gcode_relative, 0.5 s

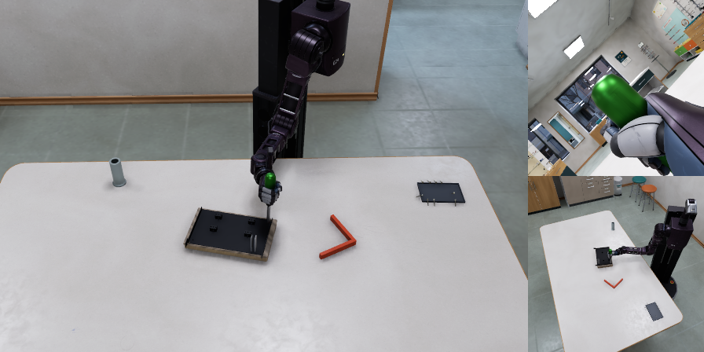R 237 -583 181, 99 -15 6, -16 -98 13, 0, tips 30 55 86, 17 31 59, 4 29 59, -8 25 55, -18 25 54. Base. Camera 819 -1646 1328, -39 64 -66, 85 53 1

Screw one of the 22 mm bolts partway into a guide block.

G91 G1 X-1.2 Y2.4 Z12.8 A0.0 B-0.1 C1.3 S0.0
